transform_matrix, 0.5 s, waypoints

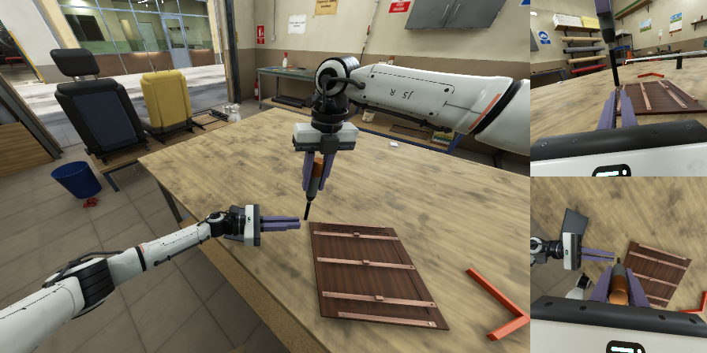R 533 -39 1018, 0 0 -100, 24 -97 0, 30. L 524 -12 855, 25 -97 -3, -97 -25 0, 9. Base. Camera 154 17 1334, 77 15 -62, 20 -98 0
right matrix: 0.970 0.244 0.000 0.533 0.244 -0.970 0.000 -0.039 0.000 0.000 -1.000 1.018; gripper: 0.030
left matrix: 0.007 -0.968 0.249 0.524 -0.031 -0.249 -0.968 -0.012 1.000 -0.001 -0.031 0.855; gripper: 0.009
base: 0.000 0.000 0.000

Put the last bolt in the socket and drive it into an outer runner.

right matrix: 0.970 0.244 0.000 0.519 0.244 -0.970 0.000 -0.145 0.000 0.000 -1.000 1.002; gripper: 0.000
left matrix: 0.451 -0.886 0.108 0.514 -0.304 -0.266 -0.915 0.047 0.839 0.379 -0.389 0.842; gripper: 0.010
